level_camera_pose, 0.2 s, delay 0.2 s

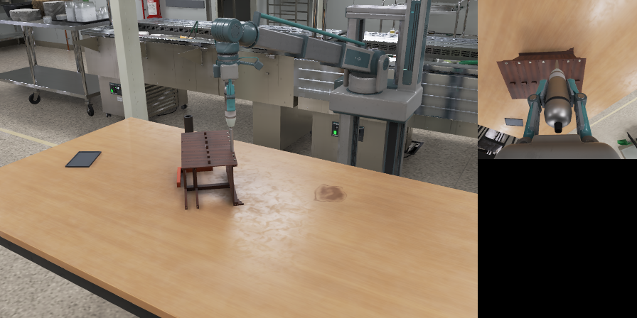R -39 446 1443, 1 100 -1, 12 -1 -99, 34. Base. Camera 763, -1 40 92, 100 3 0
R490611611501600499512499401034 B500500500

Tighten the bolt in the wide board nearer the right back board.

R490613610501600500512499401000
